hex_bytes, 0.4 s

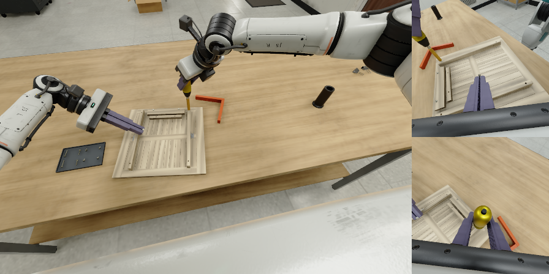R -71 378 494, -40 81 44, 74 0 67, 32. L -232 472 361, 77 64 -5, -14 9 -99, 2. Base. Head -12 55. Camera 542, 0 82 57, 100 0 0

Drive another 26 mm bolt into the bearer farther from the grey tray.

7F17F6812800800800FFF77C7B994281E8DE69FFFF800800800800800
